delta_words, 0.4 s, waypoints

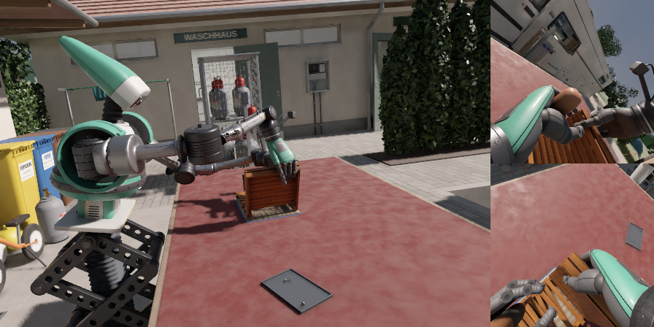R 116 317 1162, -2 88 47, 48 42 -77, 0, tips 24 47 124, 19 69 123, 4 54 128, -12 53 120, -28 103 103. L 125 291 1224, -3 0 -100, -100 0 3, 27, tips 16 -20 125, 21 -63 126, 4 -62 125, -13 -63 121, -29 -64 109. Base. Camera 481, -2 22 97, 100 9 0

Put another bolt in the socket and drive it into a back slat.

R left 2 up 2 away 6 tipnear 1 ccw 1t499540474i501487498m502478489r500501500l500500500 L left 2 near 7 tipaway 0 close 17t499489500i500500499m500500500r500500500l501500500 B500500500
